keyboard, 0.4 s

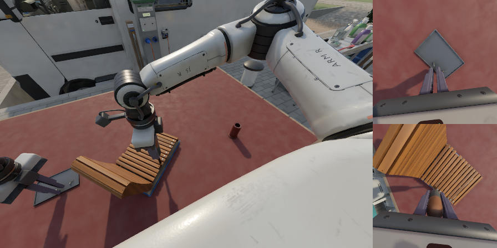R -111 408 217, 0 100 0, -13 0 99, 33. L -490 522 117, 5 100 -1, 8 0 100, 10. Base. Head -25 50. Camera 554, 0 77 64, 100 0 0

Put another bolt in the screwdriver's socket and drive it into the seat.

R> x33
